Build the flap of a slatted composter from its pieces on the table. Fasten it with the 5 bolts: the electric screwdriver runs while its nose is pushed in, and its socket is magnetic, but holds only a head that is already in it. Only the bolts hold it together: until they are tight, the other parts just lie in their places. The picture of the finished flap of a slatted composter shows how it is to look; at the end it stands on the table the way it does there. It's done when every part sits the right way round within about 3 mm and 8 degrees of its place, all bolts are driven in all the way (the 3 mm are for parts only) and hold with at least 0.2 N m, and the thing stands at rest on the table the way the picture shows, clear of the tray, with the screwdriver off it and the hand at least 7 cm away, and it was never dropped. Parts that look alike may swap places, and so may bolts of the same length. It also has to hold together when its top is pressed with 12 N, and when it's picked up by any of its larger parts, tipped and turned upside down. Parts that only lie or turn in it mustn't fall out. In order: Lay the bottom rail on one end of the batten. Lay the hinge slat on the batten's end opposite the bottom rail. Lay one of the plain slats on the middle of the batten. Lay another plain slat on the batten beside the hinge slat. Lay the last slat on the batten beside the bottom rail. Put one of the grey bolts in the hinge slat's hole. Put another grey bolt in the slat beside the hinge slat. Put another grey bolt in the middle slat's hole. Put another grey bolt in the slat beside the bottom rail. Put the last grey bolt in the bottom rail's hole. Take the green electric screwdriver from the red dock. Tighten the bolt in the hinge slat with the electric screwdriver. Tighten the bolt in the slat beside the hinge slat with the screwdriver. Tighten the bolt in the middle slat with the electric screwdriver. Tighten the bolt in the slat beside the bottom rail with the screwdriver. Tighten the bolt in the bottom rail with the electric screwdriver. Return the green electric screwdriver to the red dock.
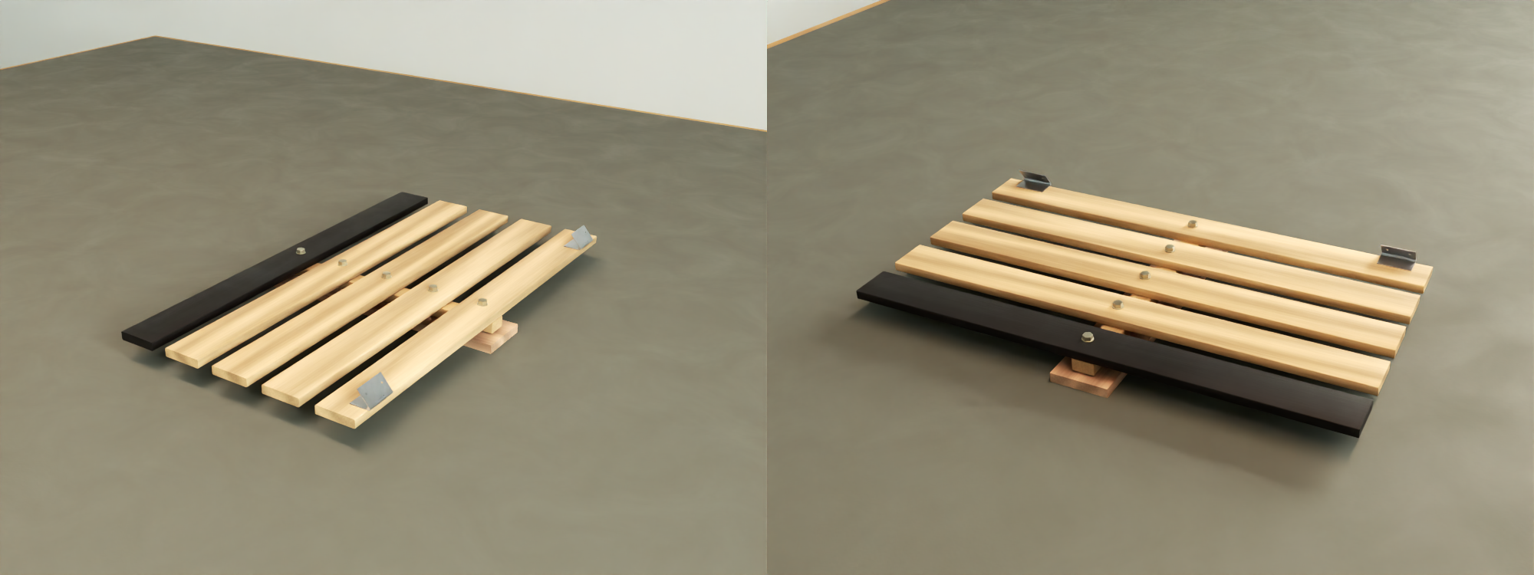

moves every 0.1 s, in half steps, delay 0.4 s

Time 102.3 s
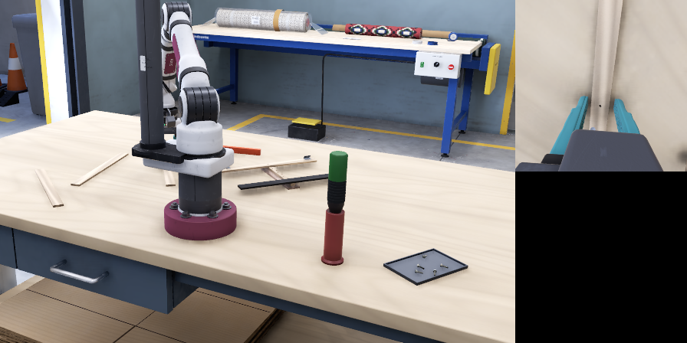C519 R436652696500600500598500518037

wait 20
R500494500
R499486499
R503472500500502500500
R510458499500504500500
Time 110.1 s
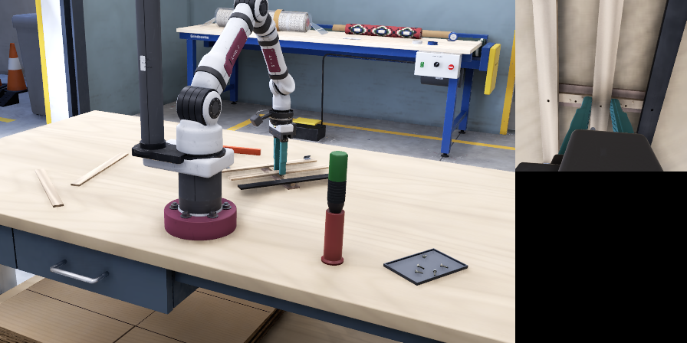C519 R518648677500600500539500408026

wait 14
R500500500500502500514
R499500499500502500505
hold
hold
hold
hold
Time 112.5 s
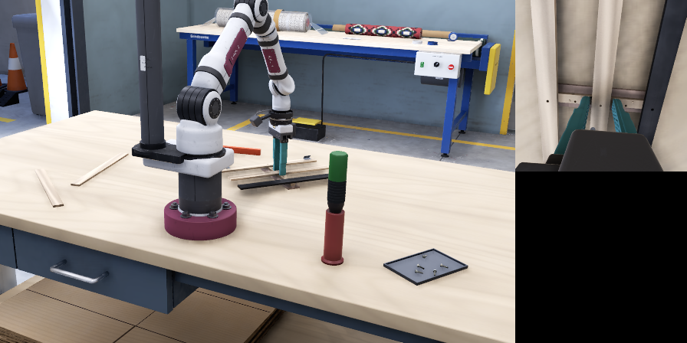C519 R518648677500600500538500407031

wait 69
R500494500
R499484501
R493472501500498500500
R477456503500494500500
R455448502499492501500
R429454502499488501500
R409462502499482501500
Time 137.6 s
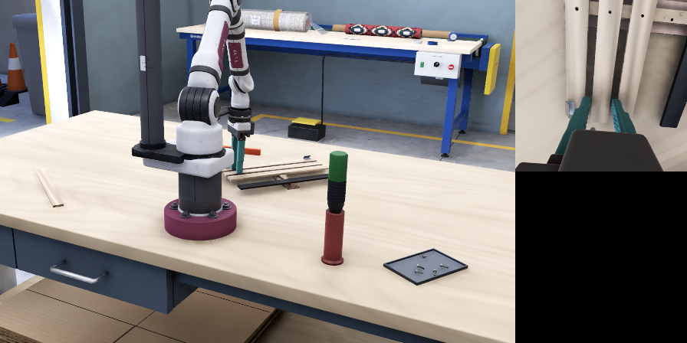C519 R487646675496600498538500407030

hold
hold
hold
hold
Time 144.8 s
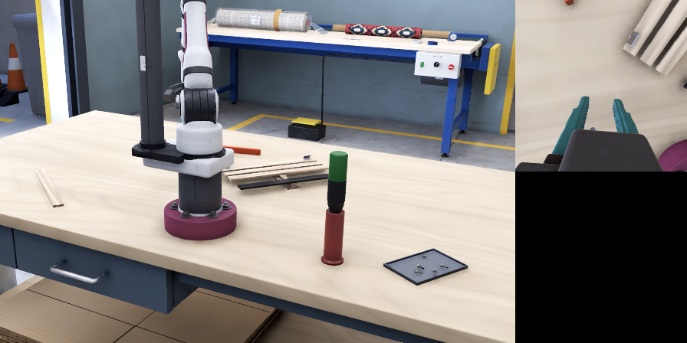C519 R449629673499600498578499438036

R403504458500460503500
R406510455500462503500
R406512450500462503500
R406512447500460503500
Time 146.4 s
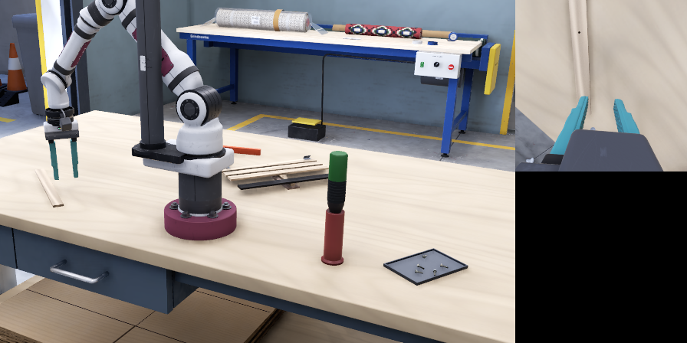C519 R376641629502600501592498538036

R500502500499500501500
R500500500
hold
hold
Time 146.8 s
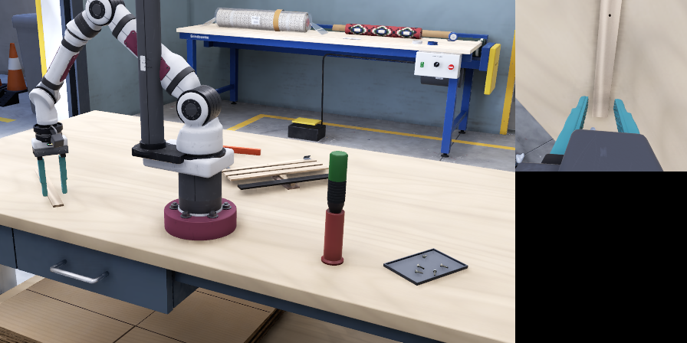C519 R373647625501600501590499544036

hold
hold
hold
hold
hold
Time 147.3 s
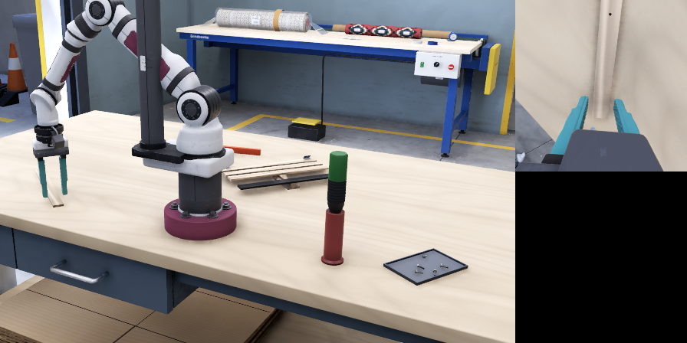C519 R373648625500600500590500544036

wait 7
R499502501
R499506501
R499512501
R501516501
R501516501
R501512501
R499508501
R500504500
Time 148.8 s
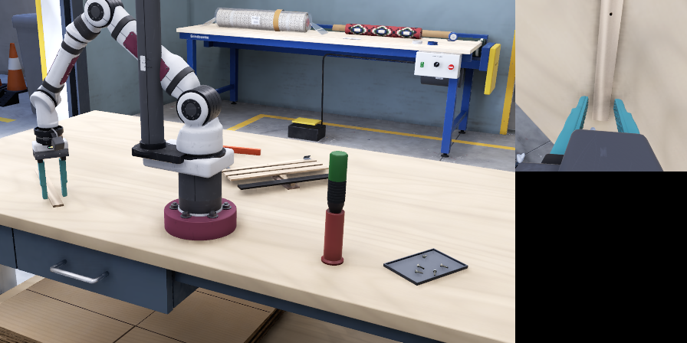C519 R373650625500600500590500544036

hold
hold
R500500500500500500464
hold
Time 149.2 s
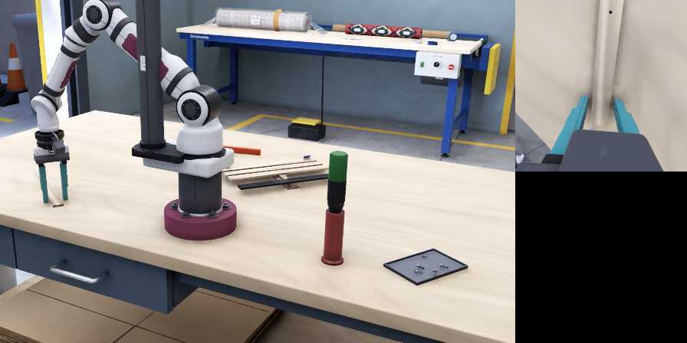C519 R373652625500600500590500544036

hold
hold
hold
hold
hold
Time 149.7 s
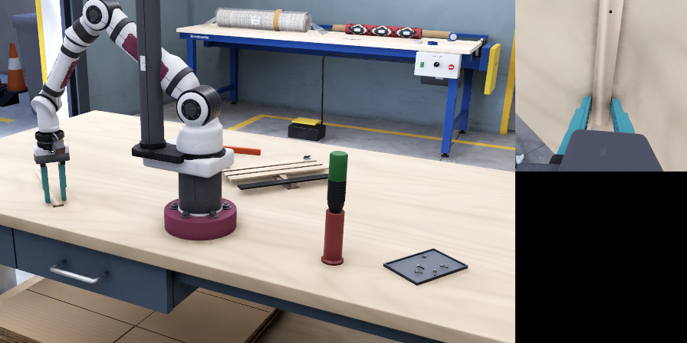C519 R373652625500600500590500544026

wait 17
R500496500
R501488501
R501476501
R506464506500502500500
R510456516500506500500
R524454538500514500500
R538454561499520499500
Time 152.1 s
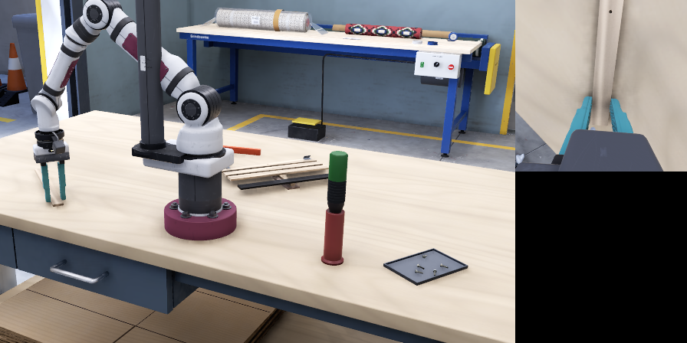C519 R373650625500600500590500544025

R552460573499526499500
R563466576500528497500
R570470571501530499500
R576472569501532499500
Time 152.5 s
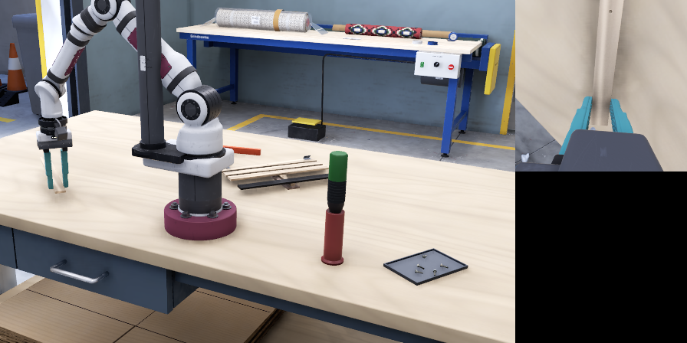C519 R378640633499600499593501536025

R580474567501532496500
R584476566501532496500
R588478562500532497500
R593482558500534497500
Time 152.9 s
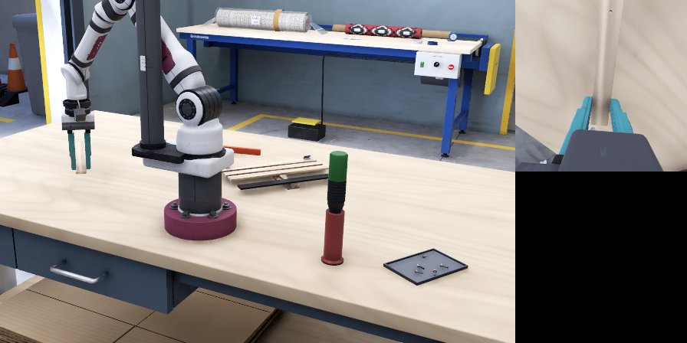C519 R390634646499600498598502518025

R594484553500534497500
R596486549500534497500
R603490542500534497500
R607494535500536497500
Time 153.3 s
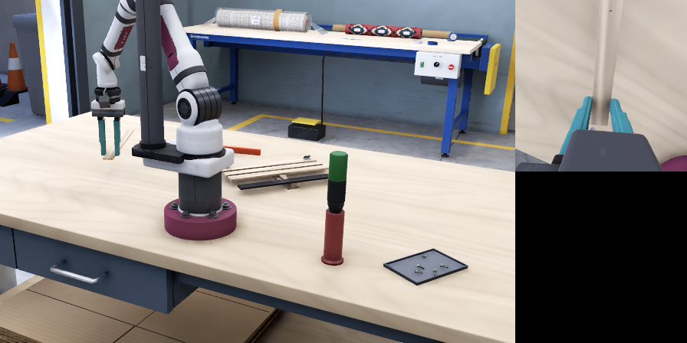C519 R407629659499600498600501494025

R606498528500536497500
R604500518500536497500
R609500508500536497500
R610498501500538497500
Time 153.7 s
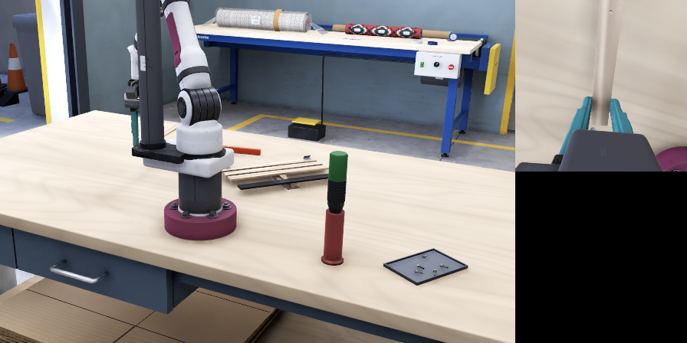C519 R428626668498600497595501470025

R610500496499538496500
R610504490499538496500
R605506484500536497500
R599510478500536497500
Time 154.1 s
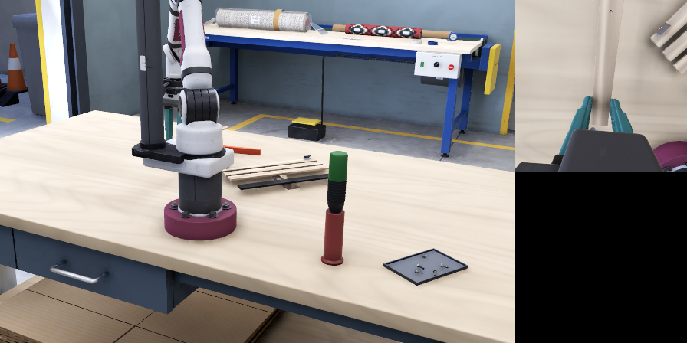C519 R450626671497600498584502446025

R595516468497538497500
R594522461497538497500
R584532460499536499500
R570542463500530497500
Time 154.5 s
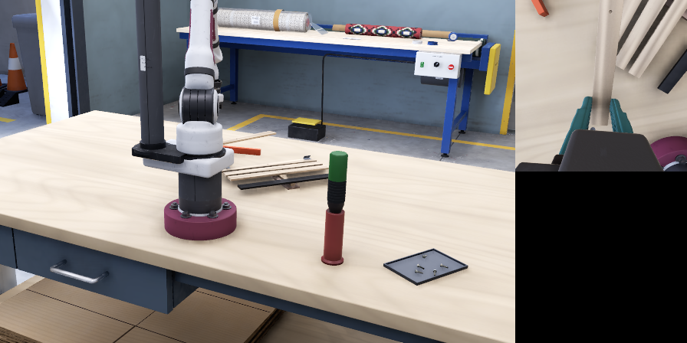C519 R472626668496600498567502426025

R547548474499520496500
R528546486499512496500
R514542494
R506536497
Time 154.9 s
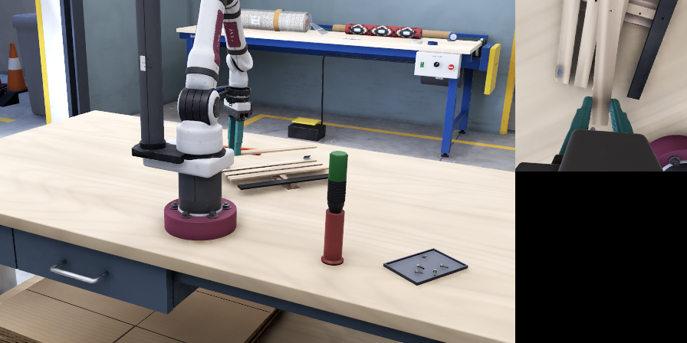C519 R489632661494600499545501411025

R501528499
R501520499
R500512500
R500504500
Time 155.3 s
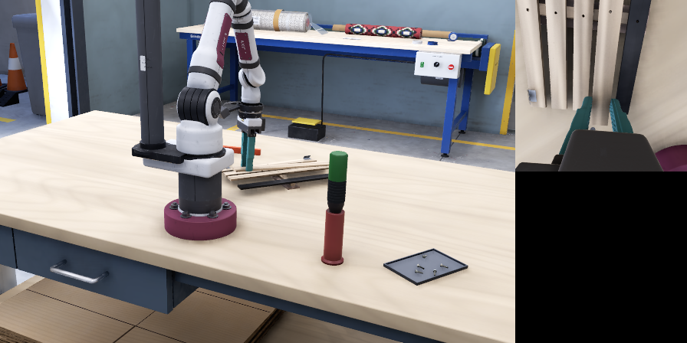C519 R495641658496600498538500408025

hold
hold
hold
hold
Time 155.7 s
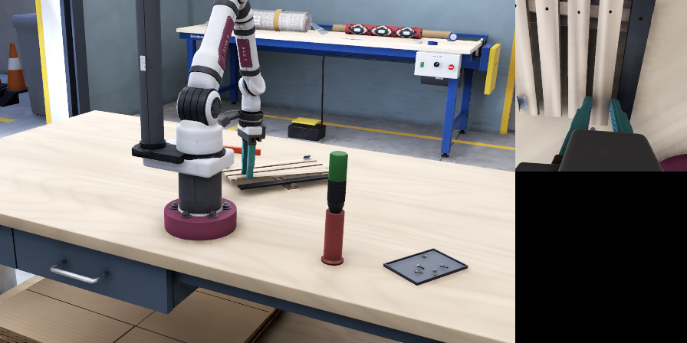C519 R495645658496600498538500408025

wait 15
R500504500
R500506500
R500506500
R499504499
hold
R500502500
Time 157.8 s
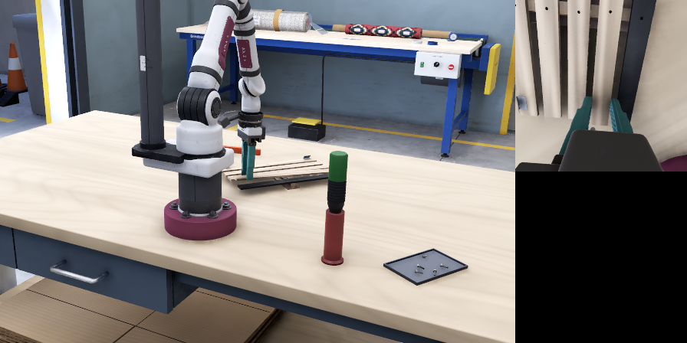C519 R495645658496600498538500408025

R499504501
hold
R500502500501500501500
R500500500
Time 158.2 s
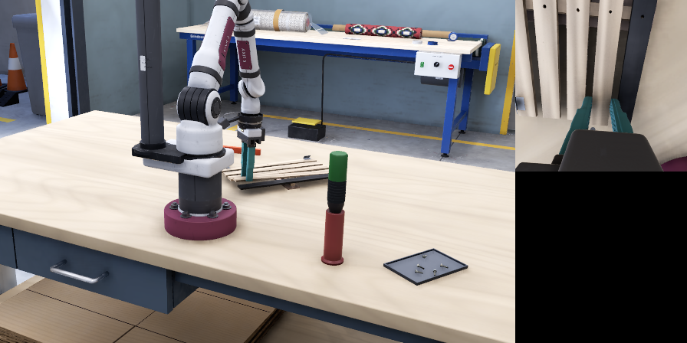C519 R495646657496600498538500408025

hold
hold
hold
hold
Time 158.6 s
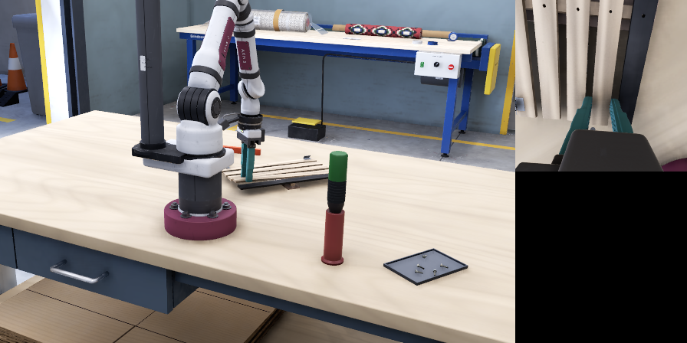C519 R495647657496600499538501408025

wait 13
R500500500500500500514
R500500500500500500505
R500498500
hold
hold
hold
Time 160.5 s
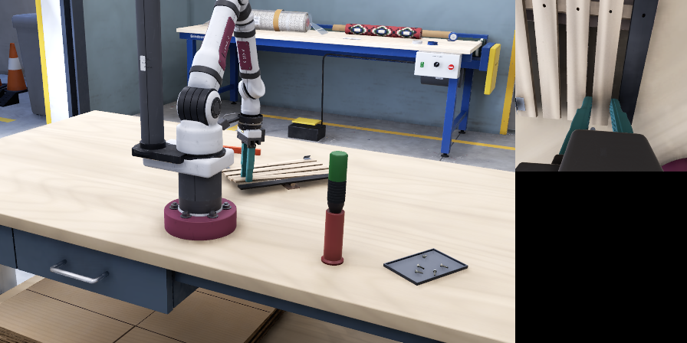C519 R495647657496600499538501407032

hold
hold
hold
hold
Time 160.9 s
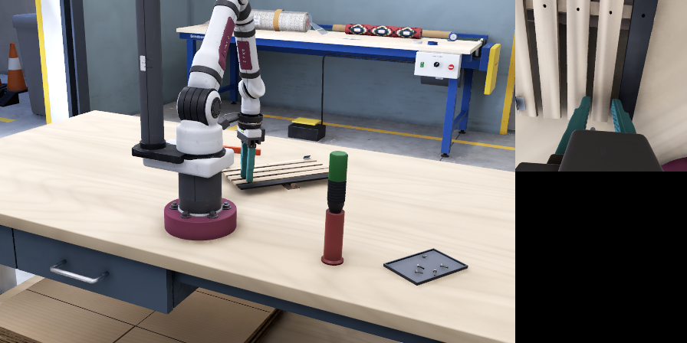C519 R495646657496600499538501407030

hold
hold
hold
hold
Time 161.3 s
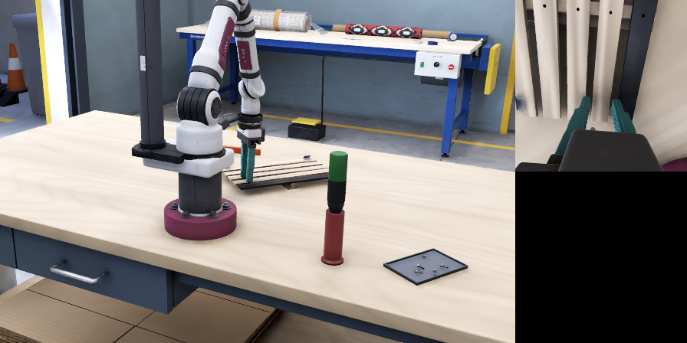C519 R495646657496600499538501407030

hold
hold
hold
hold
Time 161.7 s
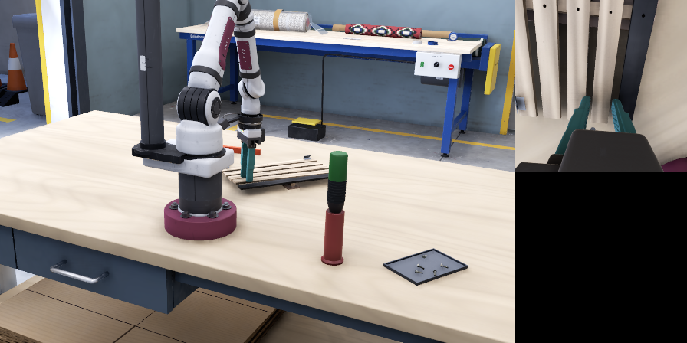C519 R495646657496600499538501407030

hold
hold
hold
hold
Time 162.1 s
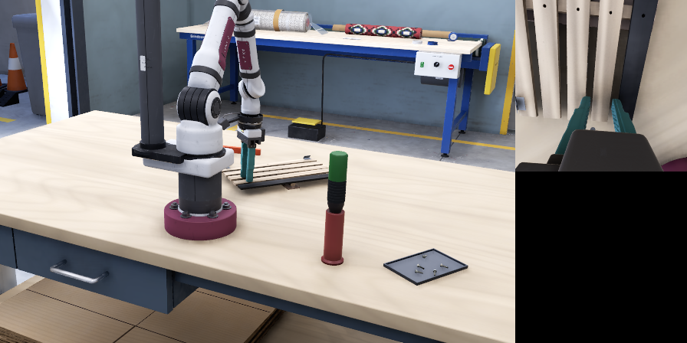C519 R495646657496600499538501407030

hold
hold
hold
hold
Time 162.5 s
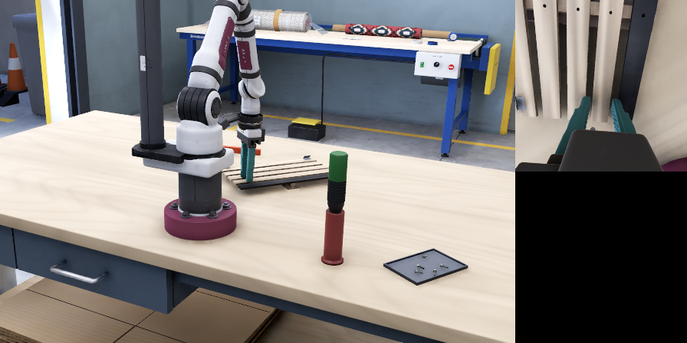C519 R495646657496600499538501407030

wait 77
R500496500
R499486501
R504472501
R518458502500502500500
R544450499501506499500
R574452495501512499500
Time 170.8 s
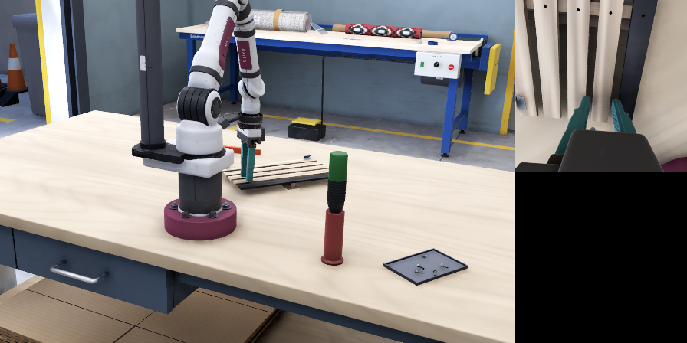C519 R494645658496600499538501407030

R598460491503516497500
R606470486503516497500
R609478477503516494500
R609484466503518494500
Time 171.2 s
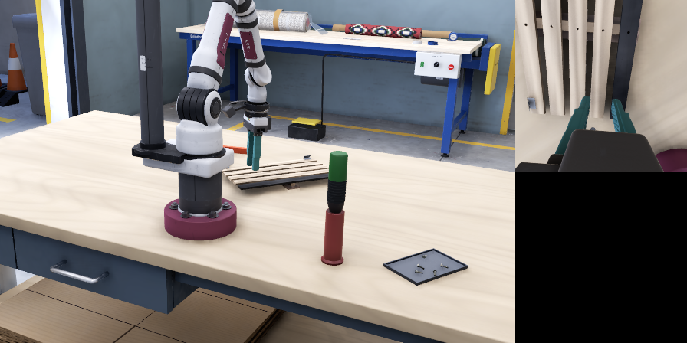C519 R503636657496600501534502406030

R607490454501518493500
R601496446501516493500
R595502440501516493483
R588502433500516492500
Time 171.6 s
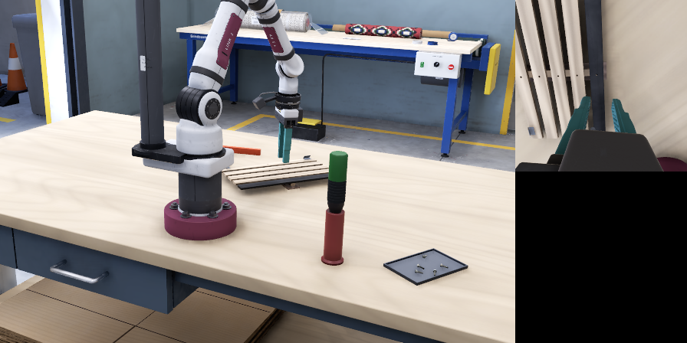C519 R525630653498600504522505403030

R584500429499516493500
R584496423499514493500
R586496419499514493500
R580500416499516493500
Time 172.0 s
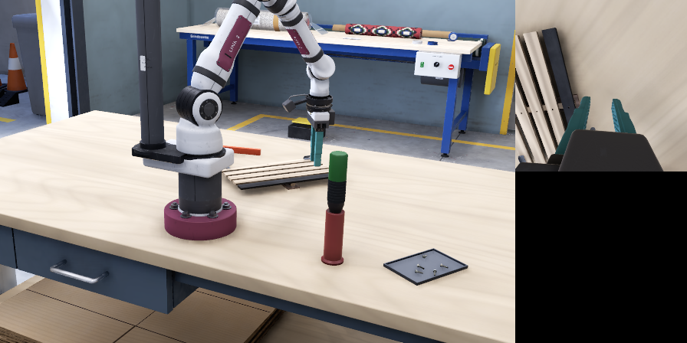C519 R545630641501600506511506401018

R573504414497516494500
R566506410496514493500
R559508406496514493500
R555510399497514494500
